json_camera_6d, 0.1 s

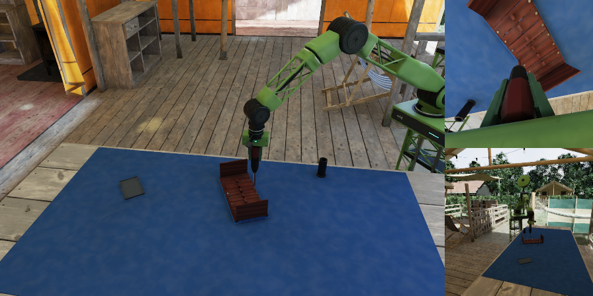R 147 52 1543, 3 83 56, -98 -8 17, 34. Base. Camera 1097, -3 -83 -56
{"arm": {"position": [0.147, 0.052, 1.543], "rotation": [-0.182, 0.553, -0.813, -0.983, -0.079, 0.166], "gripper": 0.034}, "base": [0.000, 0.000, 0.000]}

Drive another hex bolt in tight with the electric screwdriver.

{"arm": {"position": [0.147, 0.051, 1.542], "rotation": [-0.182, 0.553, -0.813, -0.983, -0.080, 0.166], "gripper": 0.001}, "base": [0.000, 0.000, 0.000]}
